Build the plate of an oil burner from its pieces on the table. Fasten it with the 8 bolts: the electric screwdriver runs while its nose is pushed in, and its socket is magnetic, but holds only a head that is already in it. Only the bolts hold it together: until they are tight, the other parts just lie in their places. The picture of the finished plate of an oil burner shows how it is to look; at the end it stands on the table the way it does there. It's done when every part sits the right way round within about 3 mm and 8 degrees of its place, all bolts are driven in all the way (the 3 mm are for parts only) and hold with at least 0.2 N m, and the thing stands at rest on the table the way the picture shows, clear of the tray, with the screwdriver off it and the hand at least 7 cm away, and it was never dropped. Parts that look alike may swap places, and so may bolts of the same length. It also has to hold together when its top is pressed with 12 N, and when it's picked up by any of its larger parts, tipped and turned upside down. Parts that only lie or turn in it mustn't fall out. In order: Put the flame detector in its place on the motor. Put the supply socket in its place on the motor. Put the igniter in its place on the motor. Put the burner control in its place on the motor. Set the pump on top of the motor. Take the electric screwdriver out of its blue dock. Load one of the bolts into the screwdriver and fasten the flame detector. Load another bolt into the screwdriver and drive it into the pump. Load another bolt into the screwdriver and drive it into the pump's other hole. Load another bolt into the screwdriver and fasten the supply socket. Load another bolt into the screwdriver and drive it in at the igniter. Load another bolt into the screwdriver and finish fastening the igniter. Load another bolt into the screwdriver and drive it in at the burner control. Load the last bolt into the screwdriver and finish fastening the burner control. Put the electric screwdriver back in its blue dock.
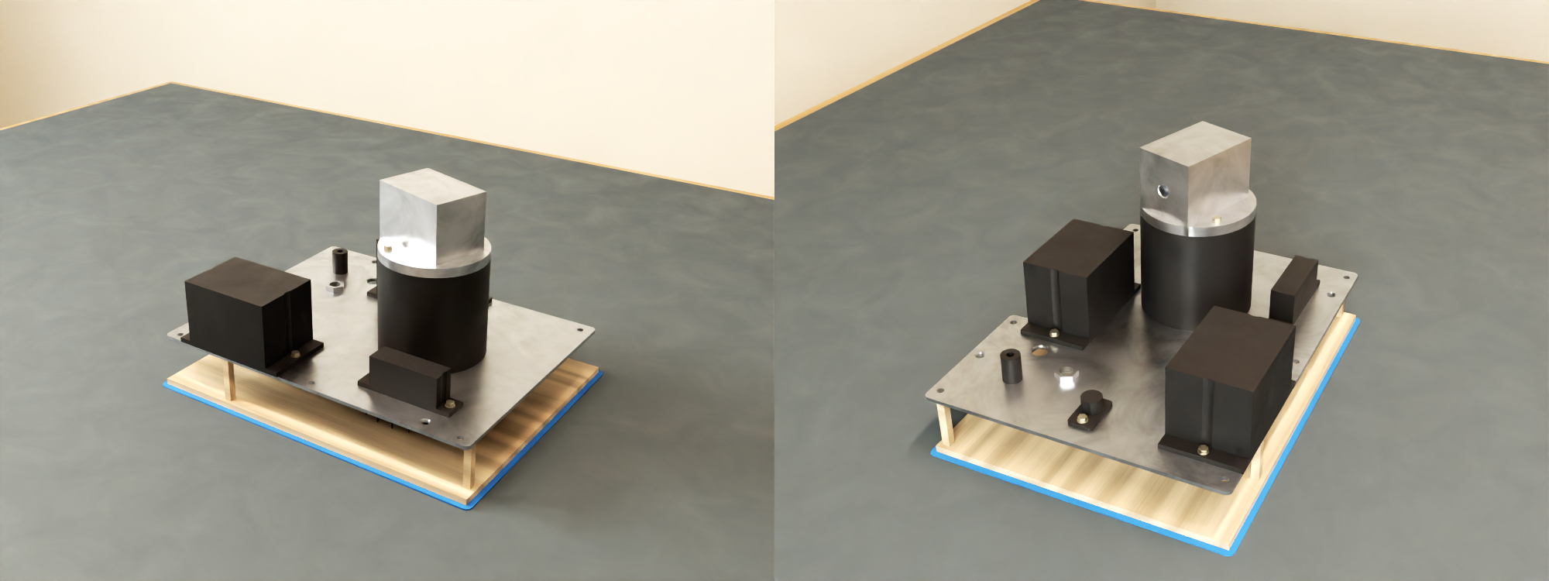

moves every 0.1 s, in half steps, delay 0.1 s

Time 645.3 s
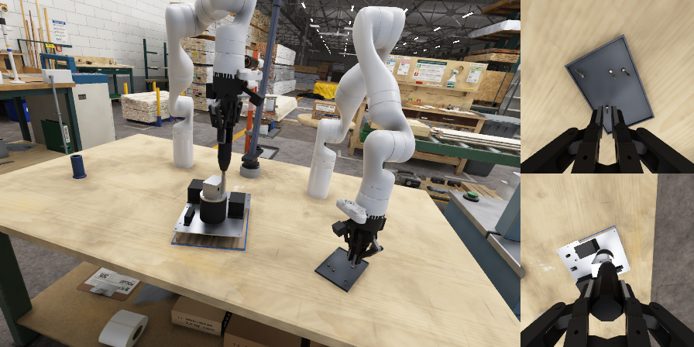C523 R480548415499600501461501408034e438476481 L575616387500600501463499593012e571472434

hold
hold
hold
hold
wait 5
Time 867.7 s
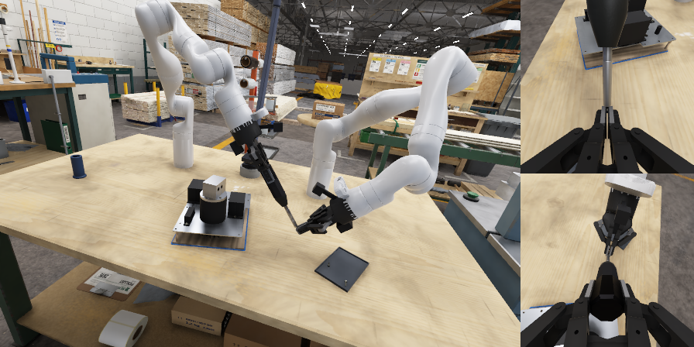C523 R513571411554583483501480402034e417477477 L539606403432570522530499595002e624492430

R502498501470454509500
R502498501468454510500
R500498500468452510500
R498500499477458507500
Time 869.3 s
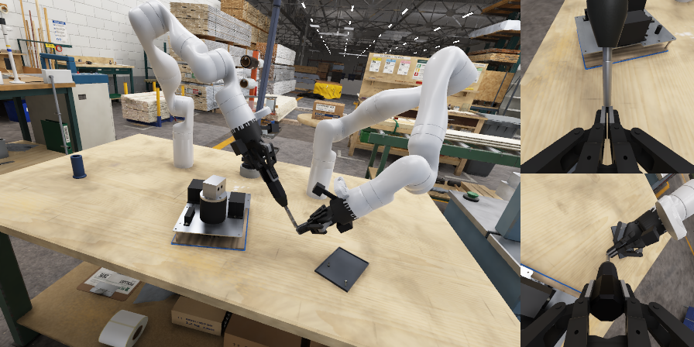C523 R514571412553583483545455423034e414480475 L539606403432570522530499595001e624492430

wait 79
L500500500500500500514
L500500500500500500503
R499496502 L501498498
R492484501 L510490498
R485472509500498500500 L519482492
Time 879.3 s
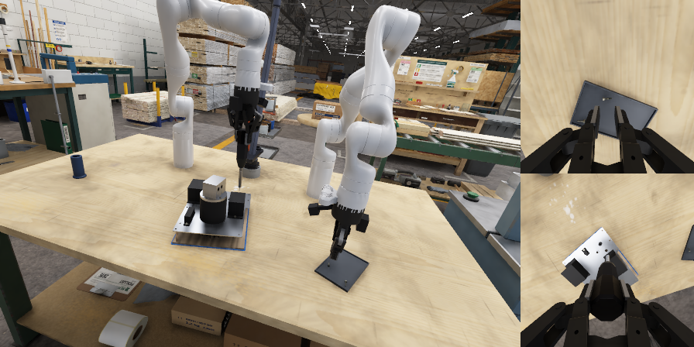C523 R492561447499600499577500436034e428467491 L561615389500600501535499594022e578472434

R500532497 L502510501
R501518498
hold
hold
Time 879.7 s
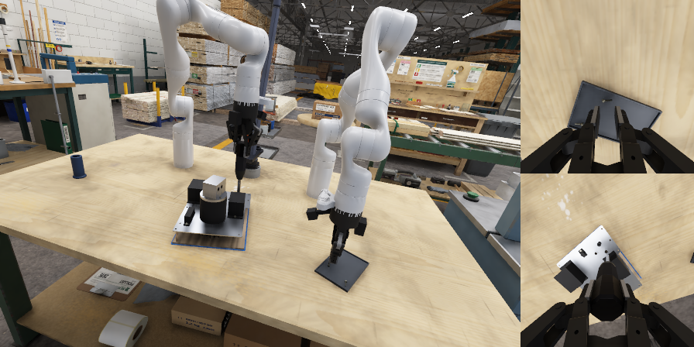C523 R492568446499600498577500436034e429468489 L561617389501600501535499594022e578473433

hold
hold
hold
hold
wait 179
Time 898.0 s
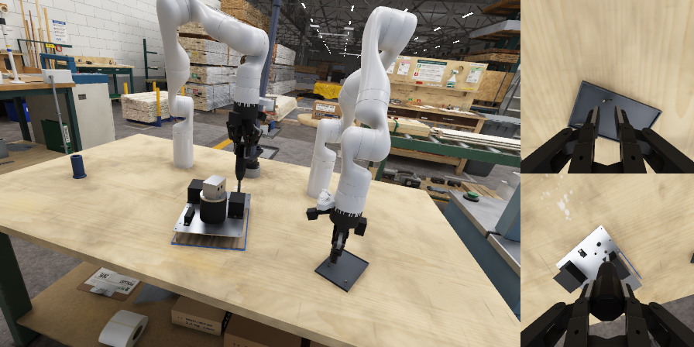C523 R492568446499600499577500436034e429468489 L561616389501600501535499594022e578473433

hold
hold
hold
hold
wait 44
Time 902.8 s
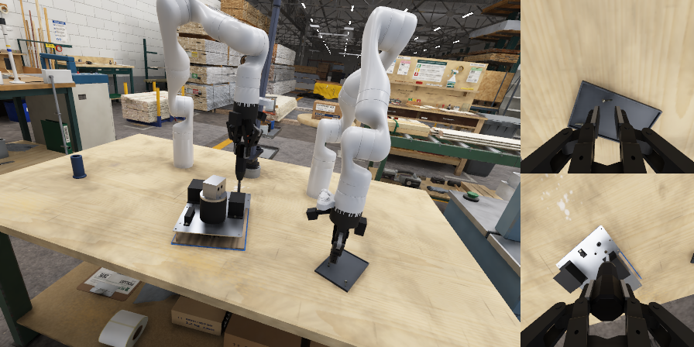C523 R492568446499600499577500436034e429468489 L561616389501600501535499594022e578473433

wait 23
R498498499 L500502500
R498500496 L500504500
R499500494 L500510500
R499500494 L500516500
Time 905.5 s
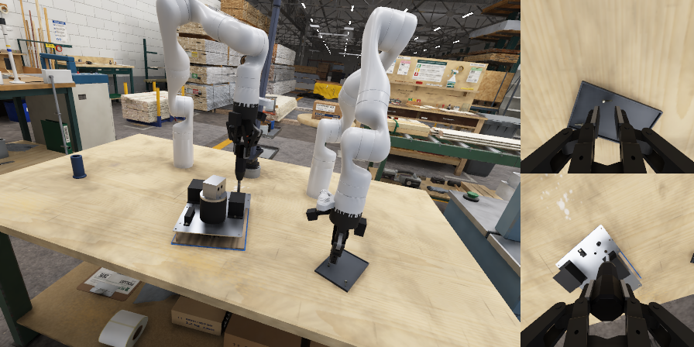C523 R492568445499600499577500436034e429468489 L561617389501600500535499594022e577473433

R499498494 L502518501
L502518501500498500500
R500500497 L500516500
L498512499
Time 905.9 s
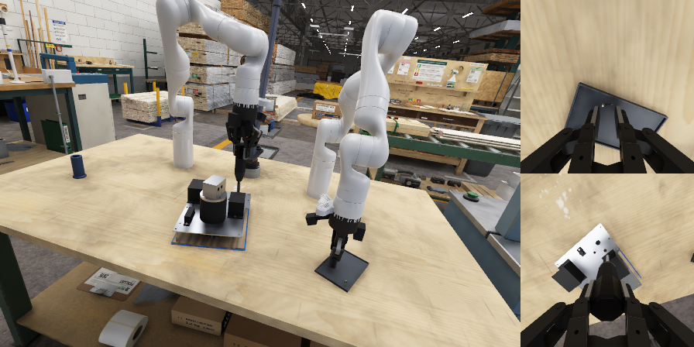C523 R492568444499600499577500436034e429469489 L561621389501600501534499594022e577476430

R500502500 L498506499
L500504500
R500500500
L500502500500500500491
hold
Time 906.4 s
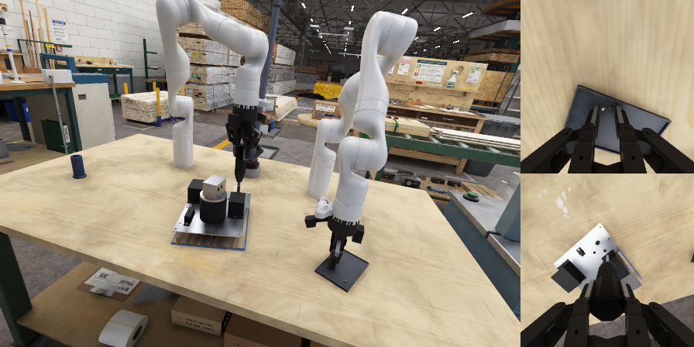C523 R492569444499600499577500436034e429469488 L561622389501600501534499594022e577476429

R497498500499500502500
hold
R500498497
R503498497
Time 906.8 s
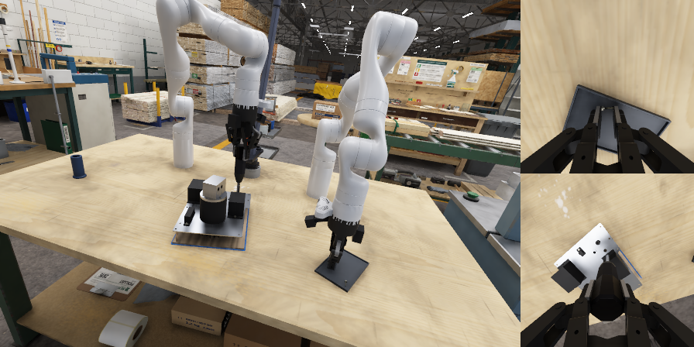C523 R491569444499600498577500436034e429469488 L561622389501600501534499594016e577476429

R504498498
R503498503
R499498504
R497498503
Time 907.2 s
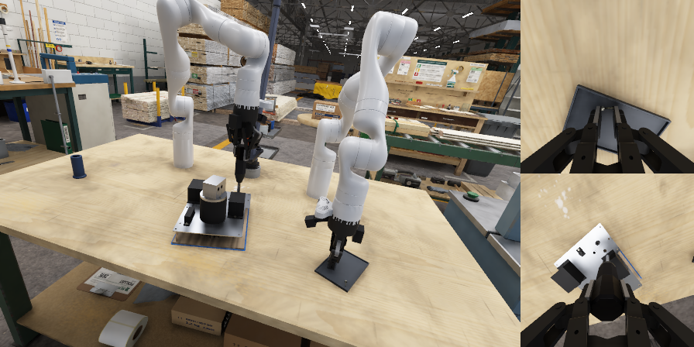C523 R492569444498600498577500436034e429469488 L561622389501600501534499594016e577476429

R496498499
R500500497
hold
R501500498
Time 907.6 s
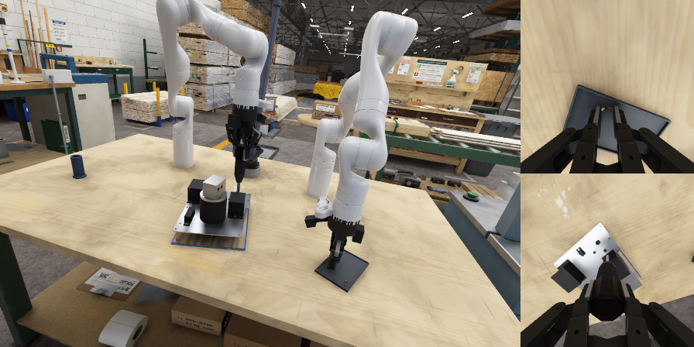C523 R492570444499600499577500436034e429469488 L561622389501600501534499594016e577476429

hold
hold
hold
hold
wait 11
